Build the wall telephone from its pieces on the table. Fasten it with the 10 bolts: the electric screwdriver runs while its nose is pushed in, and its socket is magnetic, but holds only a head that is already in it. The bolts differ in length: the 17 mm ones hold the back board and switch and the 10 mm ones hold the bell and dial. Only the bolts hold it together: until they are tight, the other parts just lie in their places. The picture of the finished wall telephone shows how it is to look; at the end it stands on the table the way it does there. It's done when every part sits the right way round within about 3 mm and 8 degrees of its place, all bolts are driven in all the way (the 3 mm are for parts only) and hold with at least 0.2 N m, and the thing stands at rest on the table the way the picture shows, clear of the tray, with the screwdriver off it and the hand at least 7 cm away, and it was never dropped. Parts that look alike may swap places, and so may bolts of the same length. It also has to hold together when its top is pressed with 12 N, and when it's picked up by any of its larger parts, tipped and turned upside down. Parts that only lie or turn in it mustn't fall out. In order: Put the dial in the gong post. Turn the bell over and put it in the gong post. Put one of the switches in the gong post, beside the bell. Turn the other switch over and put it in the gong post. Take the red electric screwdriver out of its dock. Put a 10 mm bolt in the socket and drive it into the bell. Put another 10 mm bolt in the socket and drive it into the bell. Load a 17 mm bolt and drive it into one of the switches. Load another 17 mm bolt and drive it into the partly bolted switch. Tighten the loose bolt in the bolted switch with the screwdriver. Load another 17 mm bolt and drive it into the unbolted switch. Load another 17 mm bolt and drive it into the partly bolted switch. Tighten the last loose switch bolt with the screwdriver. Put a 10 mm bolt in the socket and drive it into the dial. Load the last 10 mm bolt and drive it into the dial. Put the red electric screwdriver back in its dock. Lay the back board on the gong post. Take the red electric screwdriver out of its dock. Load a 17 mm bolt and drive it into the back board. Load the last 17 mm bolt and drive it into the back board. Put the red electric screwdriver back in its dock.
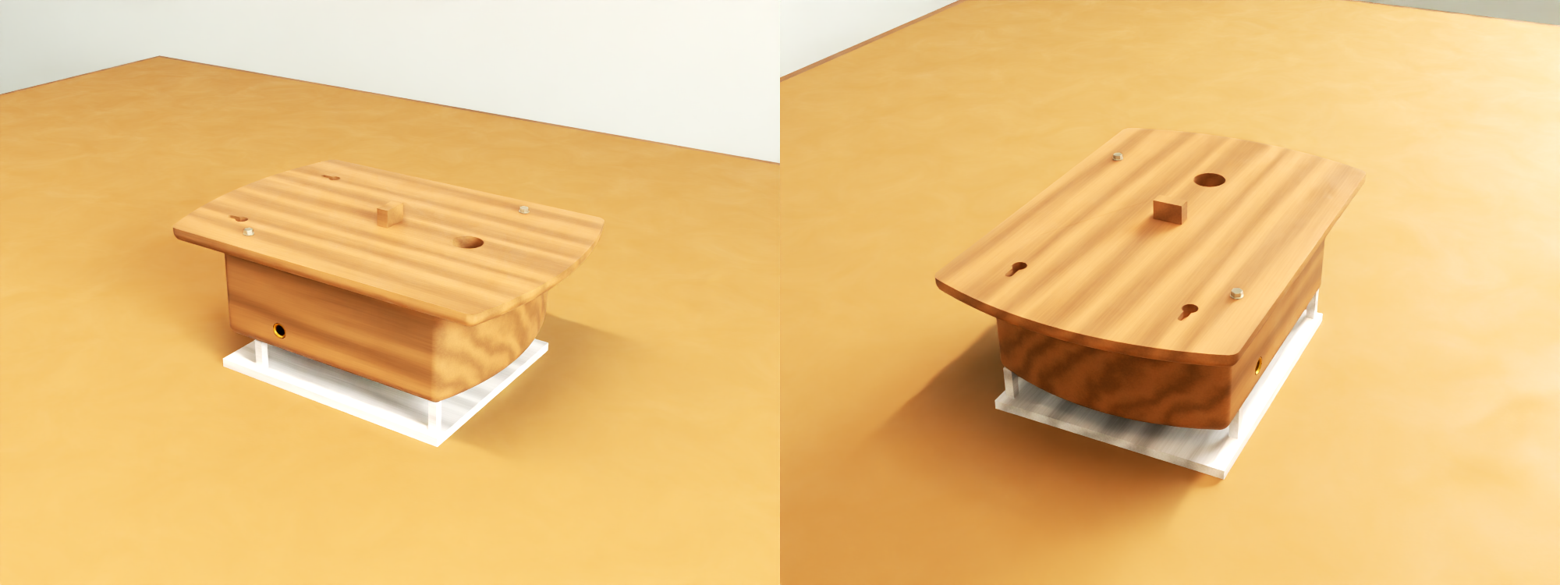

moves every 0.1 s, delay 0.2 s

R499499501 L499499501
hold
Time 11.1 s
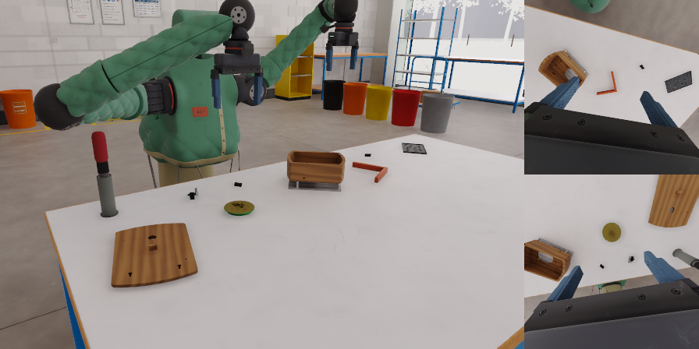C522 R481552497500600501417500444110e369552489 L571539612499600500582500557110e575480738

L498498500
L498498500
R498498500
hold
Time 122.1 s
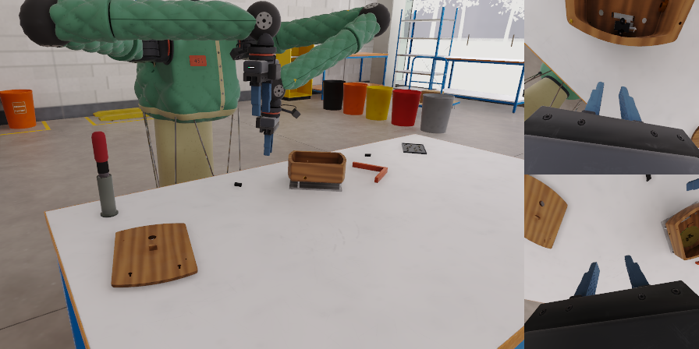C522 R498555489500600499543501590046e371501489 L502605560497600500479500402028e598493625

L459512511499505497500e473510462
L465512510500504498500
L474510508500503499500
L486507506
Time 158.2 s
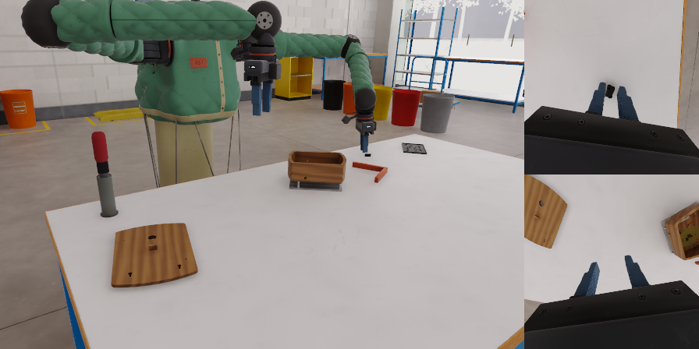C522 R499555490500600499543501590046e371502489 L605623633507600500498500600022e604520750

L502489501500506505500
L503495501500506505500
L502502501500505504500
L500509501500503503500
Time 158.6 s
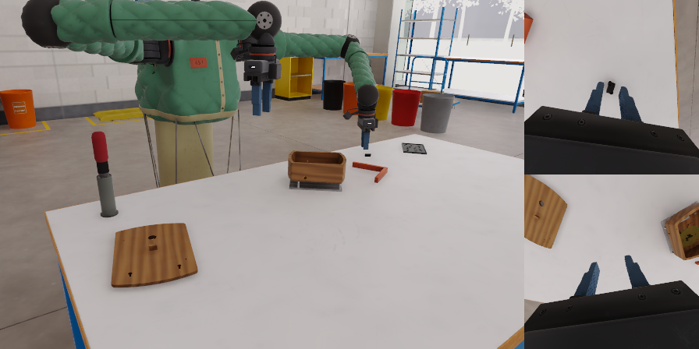C522 R499555490500600499543501590046e371502489 L606619633503600500504500600028e603520752

L499511500
L499508500500501500500
L499503501
hold
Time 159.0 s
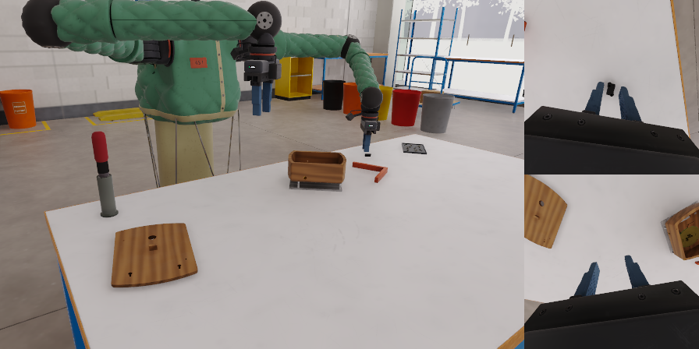C522 R499555490500600499543501590046e371502489 L607623633498600500509501600028e604521751

hold
hold
hold
hold
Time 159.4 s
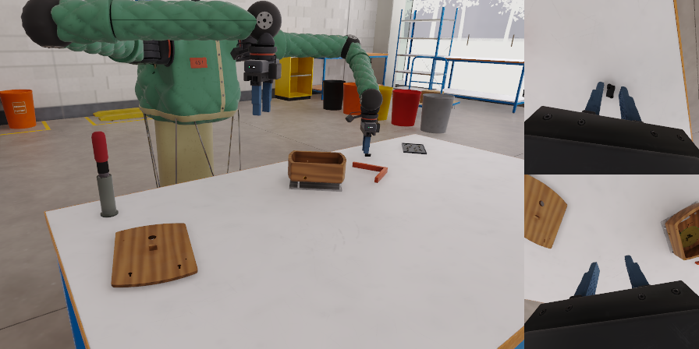C522 R499555490500600499543501590046e371502489 L607624634498600500510500600028e604521750

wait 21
L499499500
L499503500
L499506500
L499507500
L499506501
L499503501
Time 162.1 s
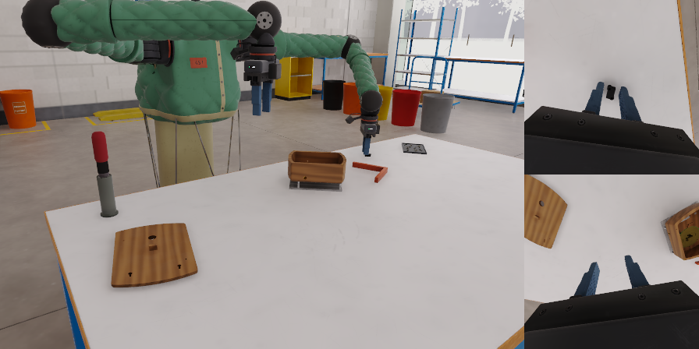C522 R499555490500600499543501590046e371502489 L607626633498600500510500600028e605521749

hold
hold
L498498500500499500480
hold
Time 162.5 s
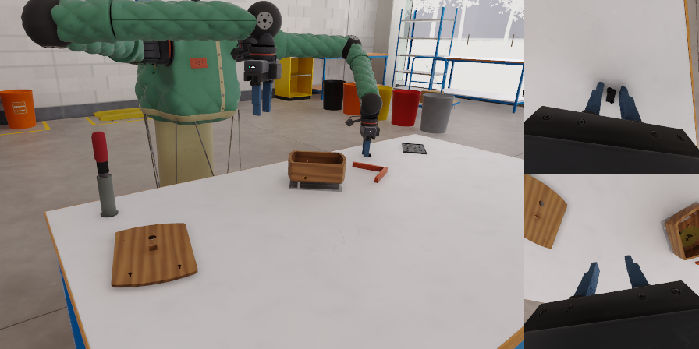C522 R499555490500600499543501590046e371502489 L607628634498600500510500600028e605521749

hold
hold
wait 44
R498499504503499498500 L499495501
R497500508507498497480 L499490500
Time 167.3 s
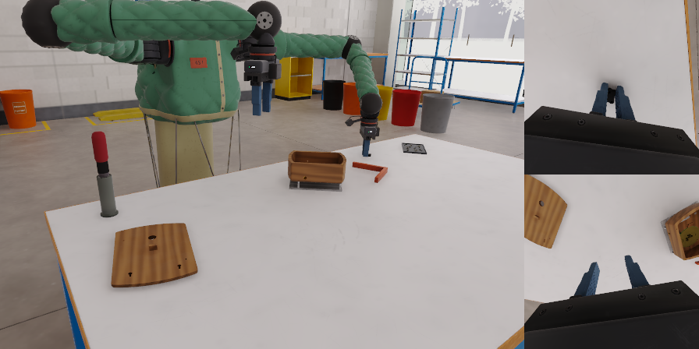C522 R499555490500600499543501590046e371502489 L607628633498600500509500600015e605521749

R496502516513497495500 L495482497498501500500
R496502523519496492500 L490476493495502501500
R494503530525495490500 L482474485490504504500
R493502534529494488500 L473475477484505506500
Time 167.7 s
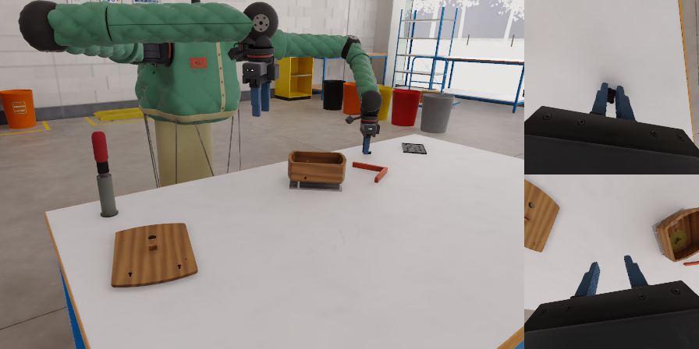C522 R498556493504599510540489591034e368505489 L606624633498600499509502600015e604521750

R493502535531493487500 L465479471480506507500
R493503535532493488500 L460481466477507508500
R494503533529494489500e492537503 L458483465476508508500
R494502532526495489500 L458483465476507508500
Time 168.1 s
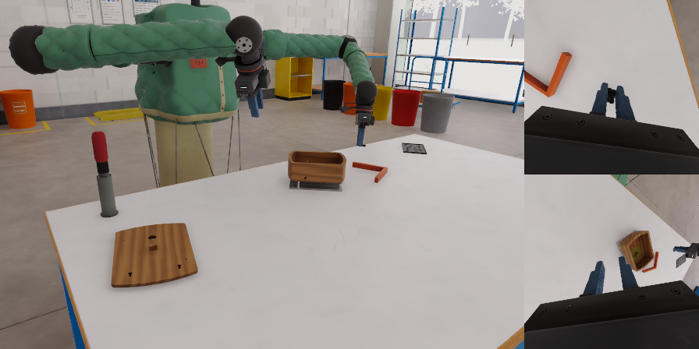C522 R495557507516585550527447581026e360520489 L596614623490597477516524596015e602521755

R495503529521496491500 L458482465477506508500
R497505523515497494500 L457481466478507508500
R499503515508498497500 L458480466478506507500
R499503510 L457480466478505507500e512499474
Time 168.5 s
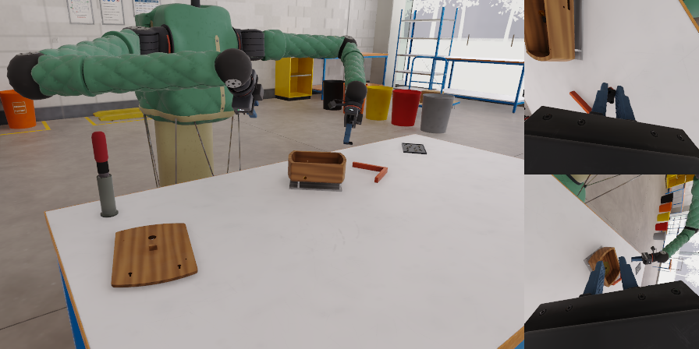C522 R493559520522557579511418556026e355534491 L578607607476582448521557579015e602522755

R499501505 L457480466479505507500
L459481469481504507500
L468487477485503505500
L478491484490502503500
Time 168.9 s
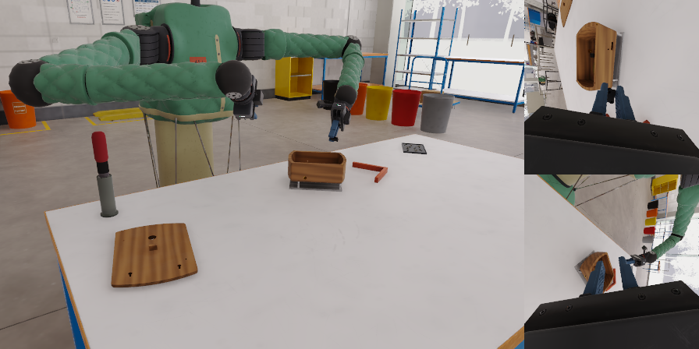C522 R493560525522551583508414550026e355537492 L560599592463559428520581555015e606522747

L482492488493501503500
L484492490493501502500e506504481
L483492489493501502500
L483492488494501502500
